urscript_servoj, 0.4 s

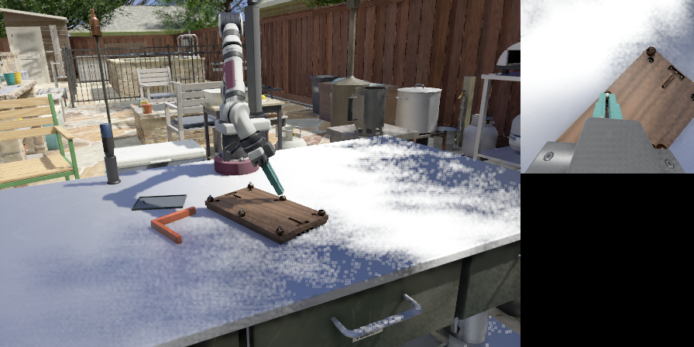R joints 19 40 109 38 43 -128, 418 -24 58, 21 41 -89, 84 -53 -4, 6. Camera 1343 -471 444, -88 37 -31, 40 92 -3
servoj([0.3232, 0.7041, 1.8979, 0.6564, 0.7468, -2.2345])
rq_move(236)

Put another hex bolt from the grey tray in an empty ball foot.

servoj([0.3230, 0.7105, 1.8968, 0.6633, 0.7425, -2.2395])
rq_move(255)
